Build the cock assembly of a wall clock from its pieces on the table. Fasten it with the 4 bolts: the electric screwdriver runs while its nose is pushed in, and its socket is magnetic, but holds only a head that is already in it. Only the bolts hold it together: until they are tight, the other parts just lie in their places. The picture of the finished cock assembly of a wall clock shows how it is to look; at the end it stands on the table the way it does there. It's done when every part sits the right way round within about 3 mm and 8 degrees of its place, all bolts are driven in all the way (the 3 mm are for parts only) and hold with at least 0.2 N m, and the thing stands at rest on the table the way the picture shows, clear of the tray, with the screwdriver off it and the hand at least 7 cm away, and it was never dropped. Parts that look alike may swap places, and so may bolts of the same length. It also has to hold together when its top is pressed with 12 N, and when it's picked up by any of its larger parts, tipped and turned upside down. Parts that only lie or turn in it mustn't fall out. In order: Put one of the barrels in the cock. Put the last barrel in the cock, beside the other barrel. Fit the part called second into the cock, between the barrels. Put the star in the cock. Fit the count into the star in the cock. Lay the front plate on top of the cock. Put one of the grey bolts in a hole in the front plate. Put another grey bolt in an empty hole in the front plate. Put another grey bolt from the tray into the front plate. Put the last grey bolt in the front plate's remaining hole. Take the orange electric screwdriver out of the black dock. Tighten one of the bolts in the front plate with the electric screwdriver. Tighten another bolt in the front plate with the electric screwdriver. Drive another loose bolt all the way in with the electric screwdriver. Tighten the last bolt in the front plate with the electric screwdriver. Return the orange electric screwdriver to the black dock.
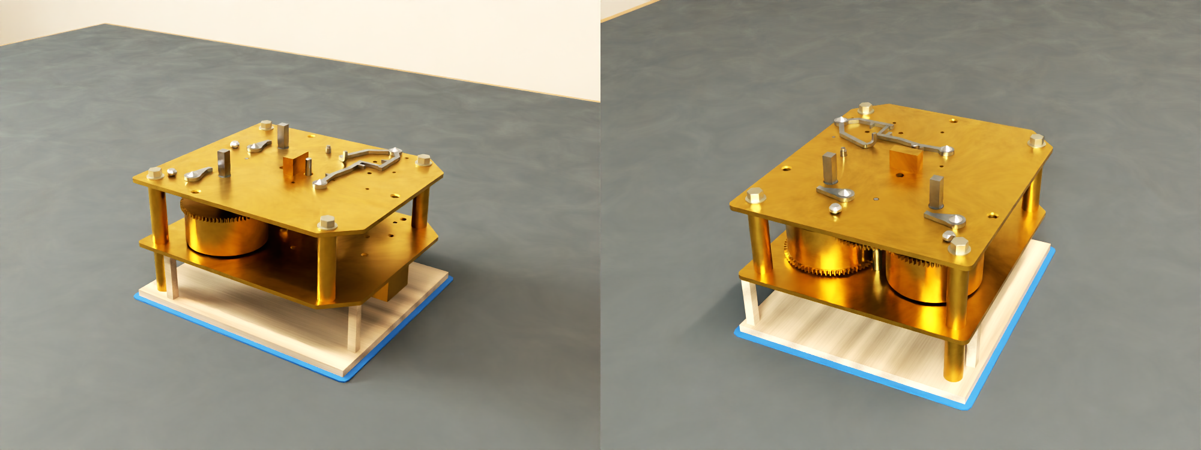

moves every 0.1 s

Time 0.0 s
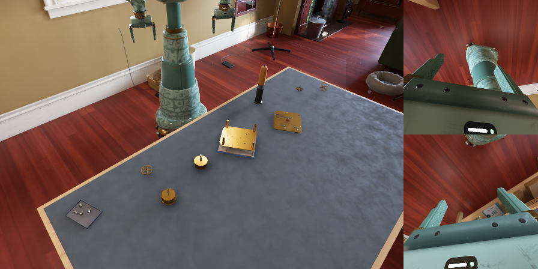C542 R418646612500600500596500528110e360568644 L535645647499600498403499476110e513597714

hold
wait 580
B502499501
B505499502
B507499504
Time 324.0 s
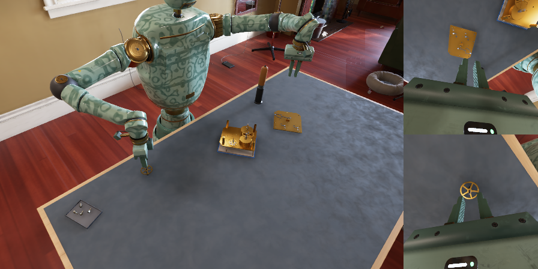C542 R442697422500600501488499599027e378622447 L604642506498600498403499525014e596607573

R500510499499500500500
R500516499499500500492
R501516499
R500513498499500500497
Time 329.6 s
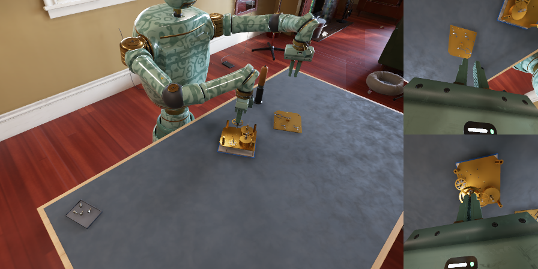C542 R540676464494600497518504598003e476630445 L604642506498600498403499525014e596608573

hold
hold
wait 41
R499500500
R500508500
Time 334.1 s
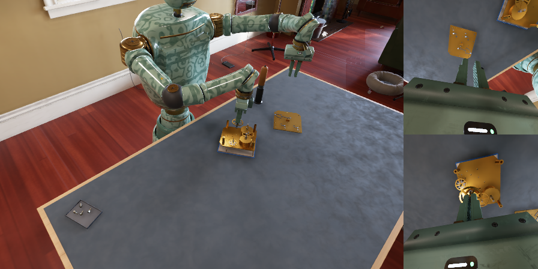C542 R540676463494600498518503598003e476630445 L604642506498600498403499525014e596608573

R501518500
R501525500500499499500e498522504
R500526500
R501523499
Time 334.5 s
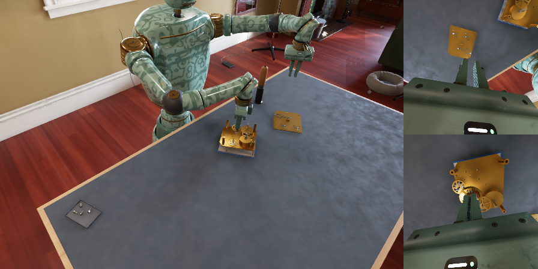C542 R540686463494600498517503598003e476637447 L604642506498600499403499525014e596608573

R503518496
R503514495 L500499501
R503511494
R502507496
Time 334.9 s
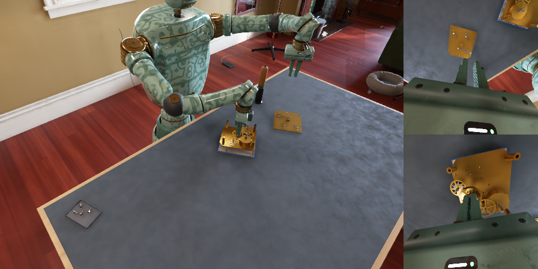C542 R542693461494600498517503598003e476642448 L604642506498600498403499525014e596608573

R500502499
hold
hold
hold
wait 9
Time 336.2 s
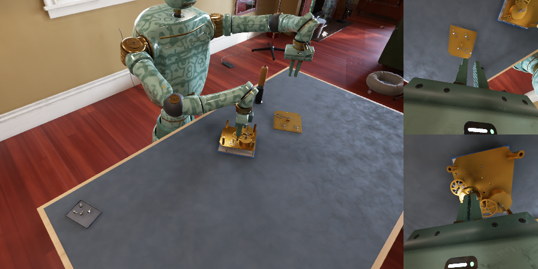C542 R542693461495600498517503598004e476642449 L604642506498600498403499525014e596608573

hold
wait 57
R500500499500502500500
R501502496500505500500
R502503494499507499500
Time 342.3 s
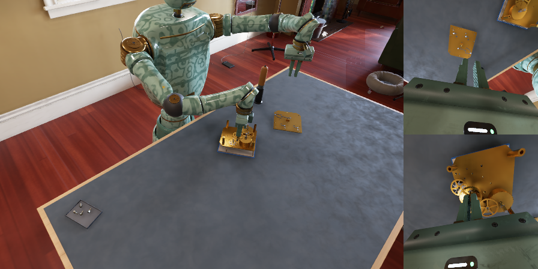C542 R542694460494600498521503598004e476642449 L604642506498600498403499525014e596608573

R502504495
R501504497
R500503499
R500502500
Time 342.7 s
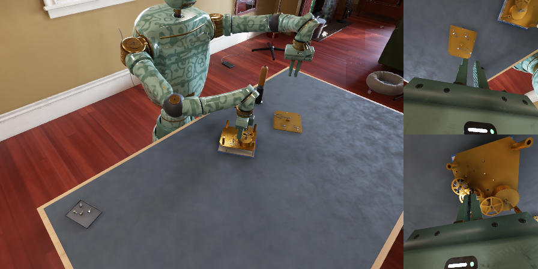C542 R543696459495600497524504597004e476643449 L604642506498600498403499525014e596608573

hold
R500501500
hold
hold
hold
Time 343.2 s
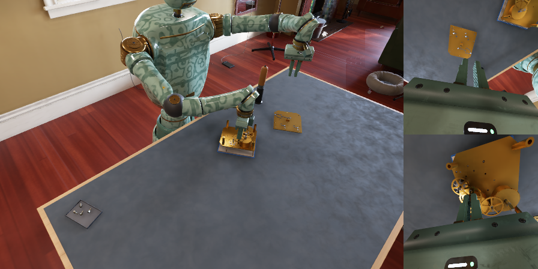C542 R543696458495600497524504597004e476643449 L604642506498600498403499525014e596608573

R500502501
R499502501
R499503501
hold
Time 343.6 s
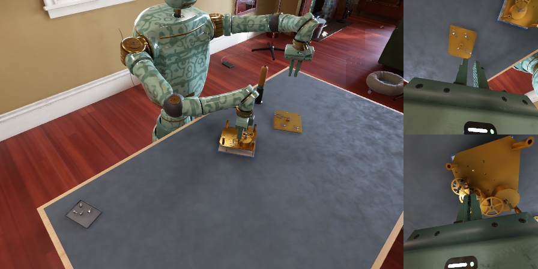C542 R543696459495600497524504597004e476643449 L604642506498600498403499525014e596608573

hold
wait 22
R499501500
R499499500
R499498500
